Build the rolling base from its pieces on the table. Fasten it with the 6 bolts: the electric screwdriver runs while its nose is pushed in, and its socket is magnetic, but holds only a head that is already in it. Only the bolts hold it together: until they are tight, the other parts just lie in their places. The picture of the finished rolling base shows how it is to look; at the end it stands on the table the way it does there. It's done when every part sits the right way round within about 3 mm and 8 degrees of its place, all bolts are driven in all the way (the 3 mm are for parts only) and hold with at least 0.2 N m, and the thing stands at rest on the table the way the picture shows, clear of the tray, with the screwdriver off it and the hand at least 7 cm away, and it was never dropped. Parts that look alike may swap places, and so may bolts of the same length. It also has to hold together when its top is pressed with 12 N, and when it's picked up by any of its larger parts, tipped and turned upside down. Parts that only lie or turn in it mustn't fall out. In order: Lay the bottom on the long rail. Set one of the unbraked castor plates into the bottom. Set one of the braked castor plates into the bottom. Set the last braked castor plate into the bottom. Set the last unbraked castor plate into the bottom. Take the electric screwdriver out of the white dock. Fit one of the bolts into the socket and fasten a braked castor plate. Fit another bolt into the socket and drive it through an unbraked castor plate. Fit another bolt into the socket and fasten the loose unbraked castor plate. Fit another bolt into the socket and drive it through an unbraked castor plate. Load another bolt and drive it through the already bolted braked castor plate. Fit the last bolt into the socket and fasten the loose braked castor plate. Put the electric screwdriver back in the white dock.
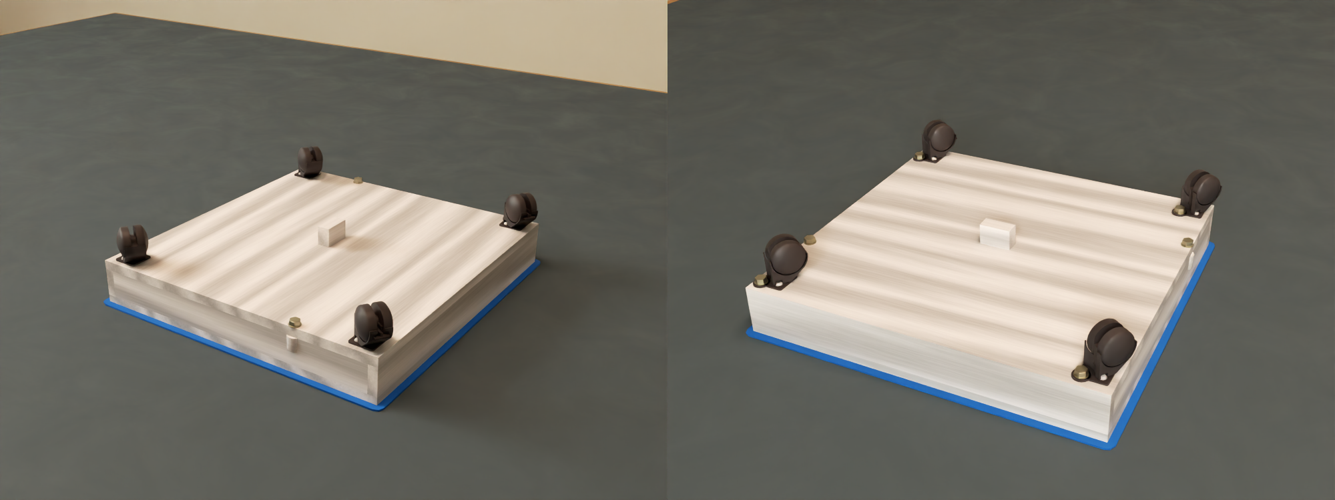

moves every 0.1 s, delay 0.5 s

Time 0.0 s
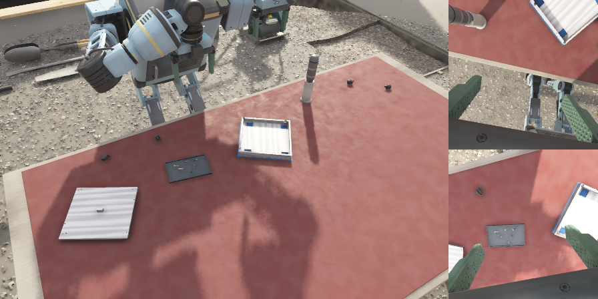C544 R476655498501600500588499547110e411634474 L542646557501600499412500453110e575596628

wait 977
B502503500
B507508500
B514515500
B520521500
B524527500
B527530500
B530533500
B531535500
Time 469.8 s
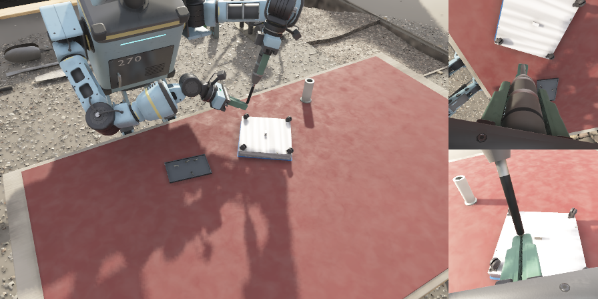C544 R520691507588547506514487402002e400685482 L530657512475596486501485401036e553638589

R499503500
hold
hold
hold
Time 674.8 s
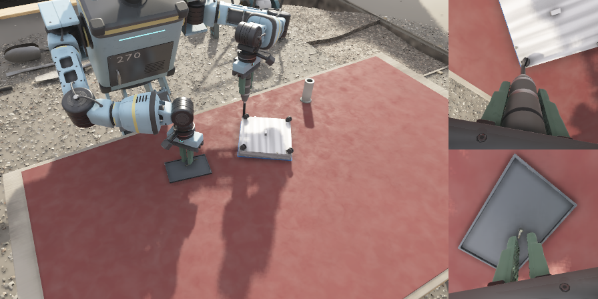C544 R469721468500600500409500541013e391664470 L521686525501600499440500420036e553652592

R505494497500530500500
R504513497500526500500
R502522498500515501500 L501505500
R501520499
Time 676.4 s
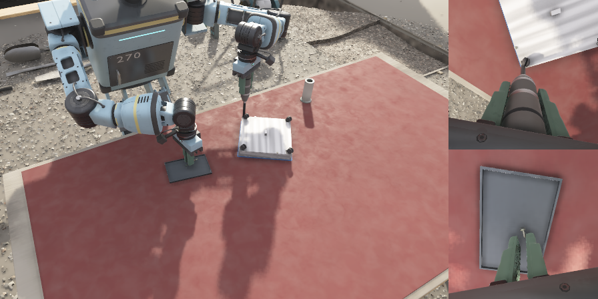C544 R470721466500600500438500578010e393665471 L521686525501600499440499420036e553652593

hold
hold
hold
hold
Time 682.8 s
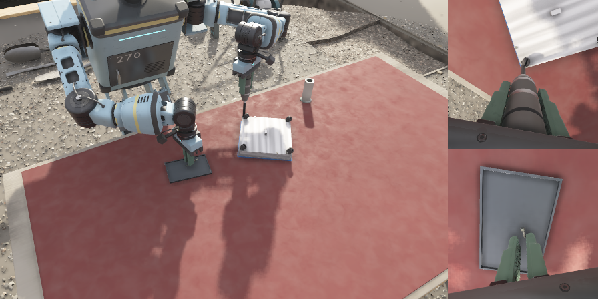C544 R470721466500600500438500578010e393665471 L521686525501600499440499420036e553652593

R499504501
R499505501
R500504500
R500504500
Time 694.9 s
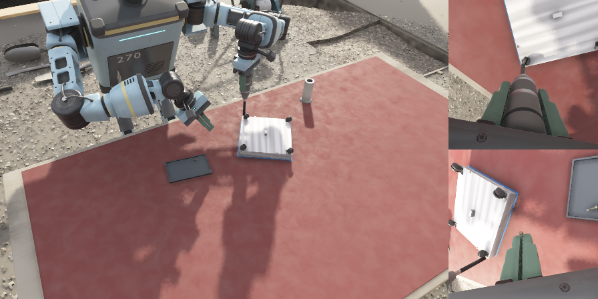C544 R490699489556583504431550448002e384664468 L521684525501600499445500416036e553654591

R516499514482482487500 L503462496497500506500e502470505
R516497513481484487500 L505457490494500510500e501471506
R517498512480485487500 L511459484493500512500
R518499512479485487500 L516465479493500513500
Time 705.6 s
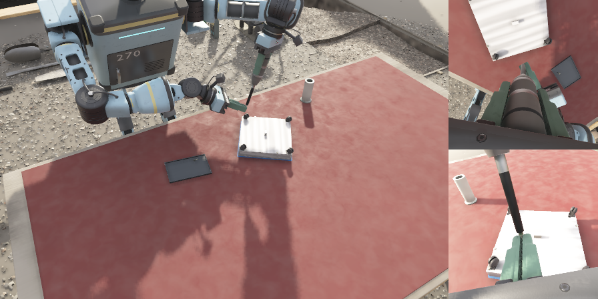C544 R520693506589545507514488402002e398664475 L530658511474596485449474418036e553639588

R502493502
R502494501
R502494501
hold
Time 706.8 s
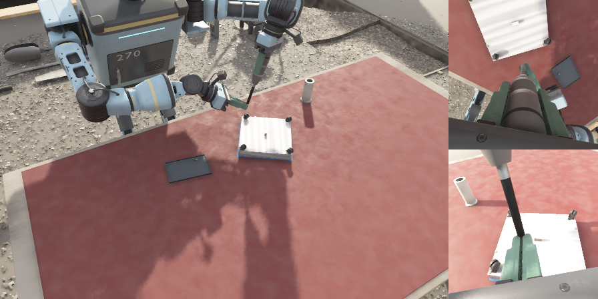C544 R520691507589546507514488402001e400662475 L530658511475596485449474418036e553639588

Re496567530
hold
hold
hold
hold
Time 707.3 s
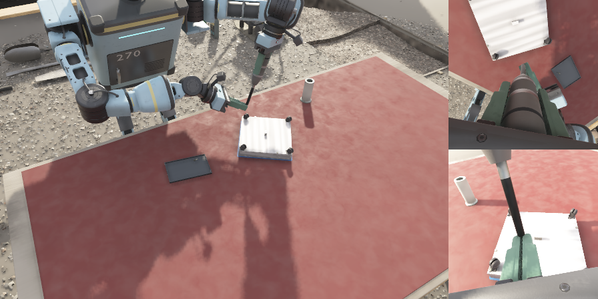C544 R520692507589545507514488402002e399664475 L530658511474596485449474418036e553639588

hold
hold
hold
hold
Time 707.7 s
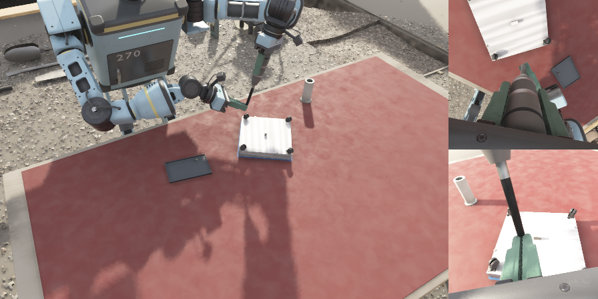C544 R520692506589546507514487402002e398680482 L530658511474595485449473418036e553639588

R500499500500500499500
hold
hold
hold
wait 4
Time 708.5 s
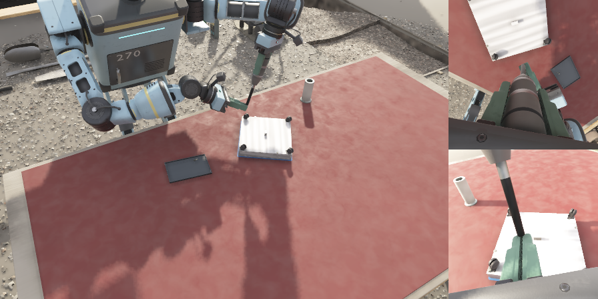C544 R520692506589545507514487402002e398680483 L530658511474595485449473418036e553639588

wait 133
R500500500500500500514
R500500500500500500511
hold
hold
R495500500
R488499499
R479498495503502502500 L504498495
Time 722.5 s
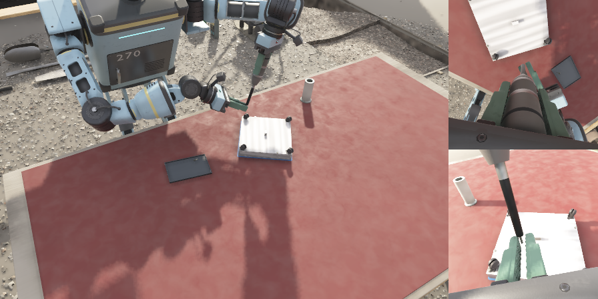C544 R520692506589545507514487402015e398680483 L530658511474596485449474418036e553639588

R473499491509505506503 L511498487501499499500
R471500488515510511500 L520499476502499496500
R474501487520514514496e490497493 L528500467503500493500e491487467
R476501485522516516500 L533503461505500491500e486480461
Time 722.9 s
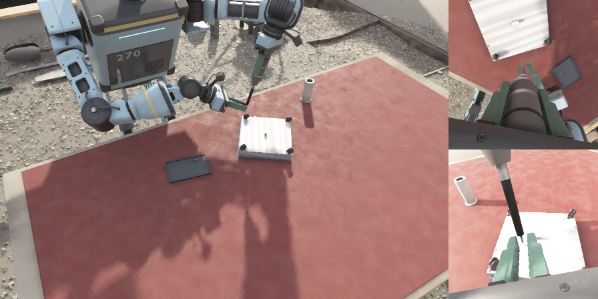C544 R519691506589545507514487402013e397681482 L530659511474596485449474418036e553639588

R477501483522518517500 L535507458505500490500
R478502483521520517500 L533514458504500489500
R479504482520521517500 L531523460505499489500
R480503481519522516500 L525528467504499490500
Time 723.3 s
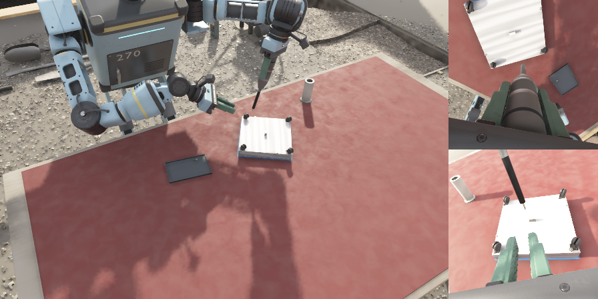C544 R507691503584553505504504400016e390682479 L536658503478597487449477417036e552638582

R481504480518523516500 L517533478503500492500
R481505480516524516500 L510531489502500495500
R482506481514524516500 L505525497
R482508480513525516500 L501515500500500499500
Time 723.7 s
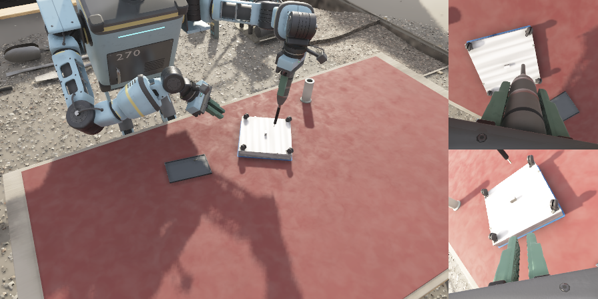C544 R498692496571570504472534410012e388680477 L550663486492600495446491416036e544632564

R482510480512527516500 L500506501
R483511480510528516500
R484514481509528515500
R485517483508528515500
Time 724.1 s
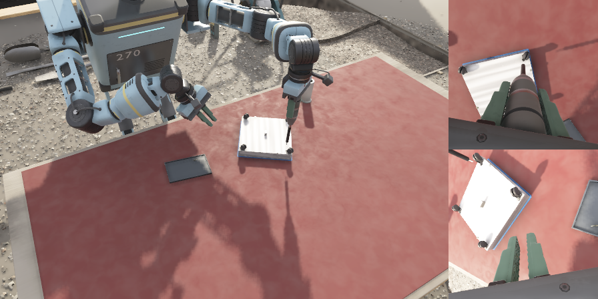C544 R489694487554584503436544437012e389678477 L556677478501600500446500416036e536635552

R486519485506528515500
R488520487504529515500e510496501
R489522490503529515500e510492499 Le501496501
R490524492501526513500e507490498
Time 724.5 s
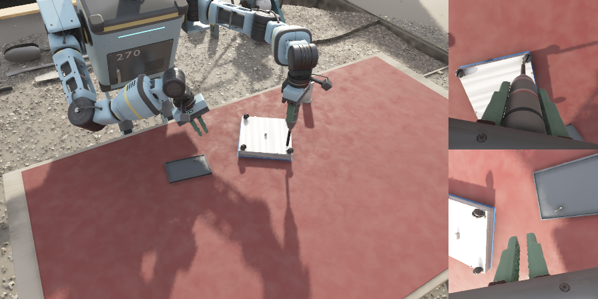C544 R482698479535594501409534476012e391675476 L556680478501600499446500416036e537637552

R492526494500520510500
R494527496500513506500
R498524499500506503500
R500516501
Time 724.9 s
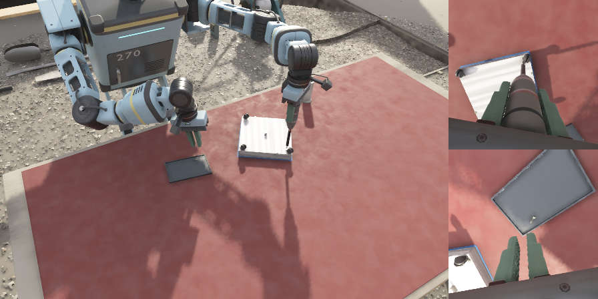C544 R477707472514599500403513520012e394675477 L556680478501600500446500416036e537637552

hold
R500501500
hold
hold
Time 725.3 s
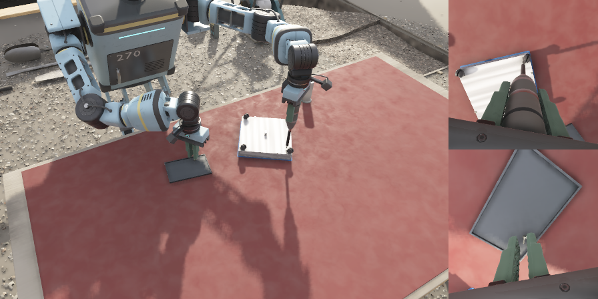C544 R474718470501600499411501545012e397674478 L556680478501600500446500416036e537636552

hold
hold
hold
hold
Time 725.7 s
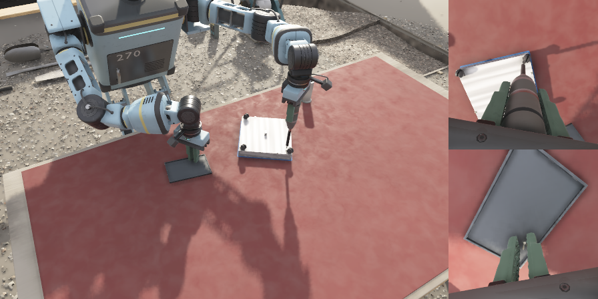C544 R474721470500600499411501545012e397675479 L556679478501600499446500416036e537636552

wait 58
L500499500
L501501498
L501503497
L501504498
L500504500
L500503501
L500502501
L500501500
L499501500
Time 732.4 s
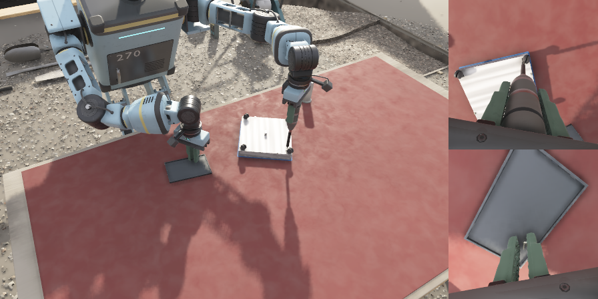C544 R474721470500600499411501545012e397675479 L557680477501600499446500416036e536636551

L499501500
L500501500
hold
hold
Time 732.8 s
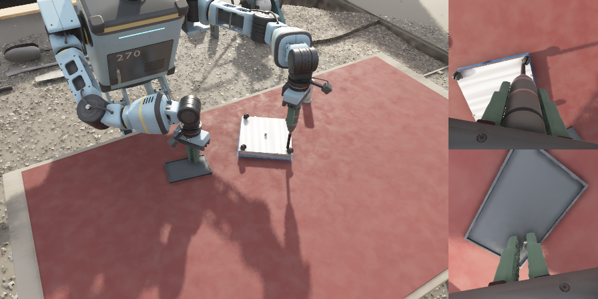C544 R474721470500600499411501545012e397675479 L557682477501600499446500416036e536637551

hold
hold
Le497519496
hold
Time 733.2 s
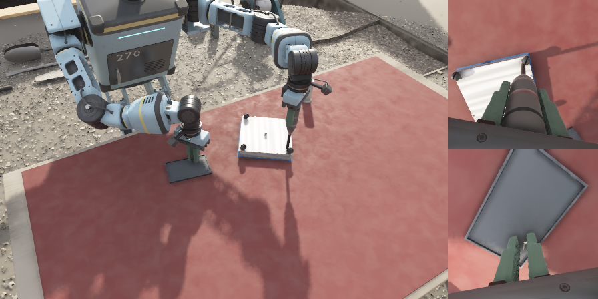C544 R474721470500600499411501545012e397675479 L557683477501600500446500416036e536638551

hold
hold
hold
hold
hold
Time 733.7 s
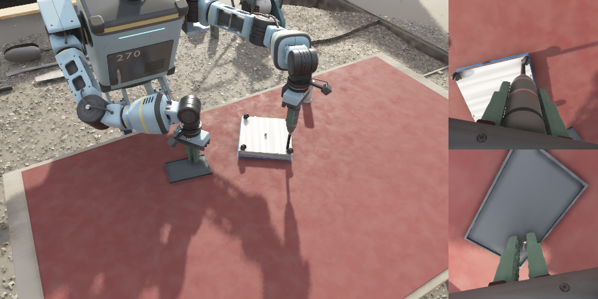C544 R474721470500600499411501545012e397675479 L556683477501600500446500416036e536640551

hold
L500501500
L500503501
L500505501
L500505500
L500506500
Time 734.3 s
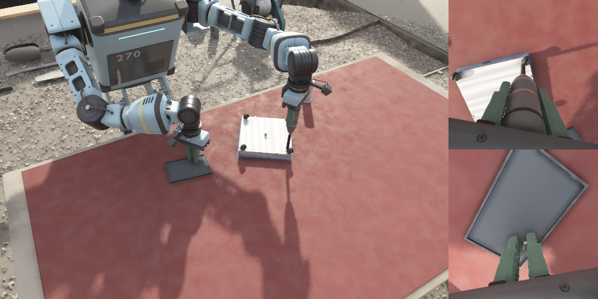C544 R474721470500600499411501545012e397675479 L557683477501600499446500416036e535643550

L501506500
hold
hold
L500505500
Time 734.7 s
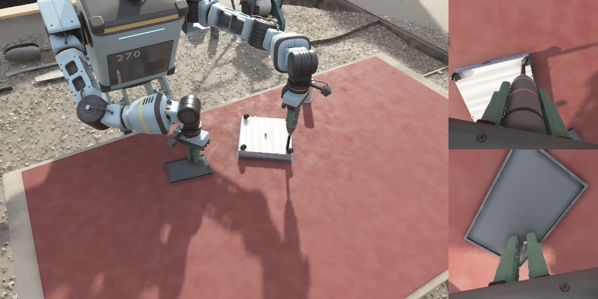C544 R474721470500600499411501545012e397675479 L557684477501600499446500416036e536643551

hold
L501506500
hold
hold
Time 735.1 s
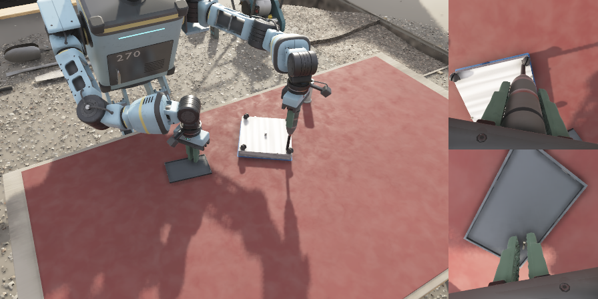C544 R474721470501600499411501545012e397675479 L557685477501600499446500416036e536644551

hold
hold
Le495517497
hold
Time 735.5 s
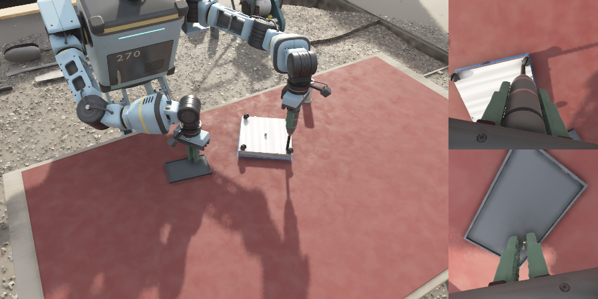C544 R474721470501600499411501545012e397675479 L557685477501600499446500416036e535644551

L501507500
hold
hold
hold
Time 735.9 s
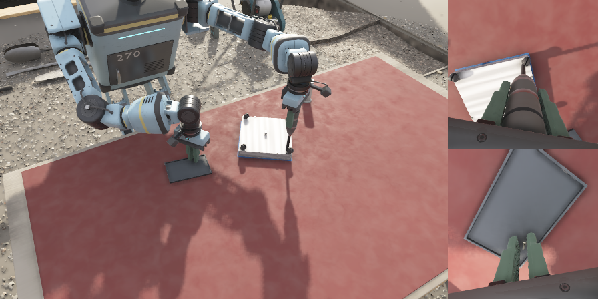C544 R474721470501600499411501545012e397675479 L557685477501600499446500416036e535644550

hold
hold
L500506500
hold
